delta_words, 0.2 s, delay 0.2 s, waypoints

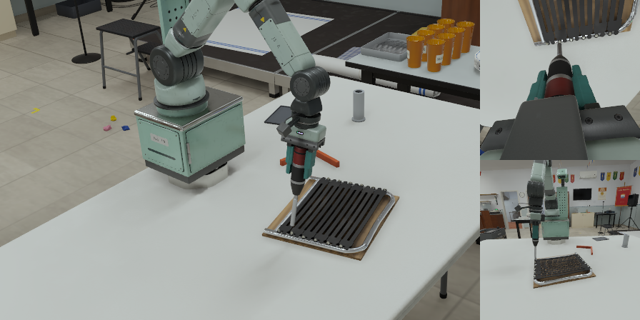R 83 800 1415, -15 99 -6, 87 11 -49, 37. Camera 1006, -4 47 88, 100 8 0

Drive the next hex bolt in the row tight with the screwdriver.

R down 18 near 10 tipaway 3 close 36
